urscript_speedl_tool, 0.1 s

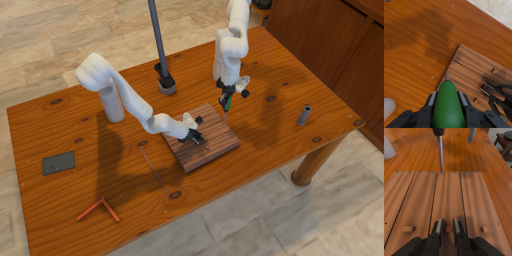R 40 1120 748, 55 77 33, 51 0 -86, 19. L 166 980 846, 2 100 1, -54 2 -84, 37. Camera 1966, 0 82 58, 100 -1 0

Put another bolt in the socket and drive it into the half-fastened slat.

speedl(in_tool([0.000, 0.000, 0.000, 0.00, 0.00, 0.00]), a=5) # right
rq_move(199) # right
speedl(in_tool([0.002, 0.004, -0.010, 0.00, 0.00, 0.00]), a=5) # left
rq_move(255) # left
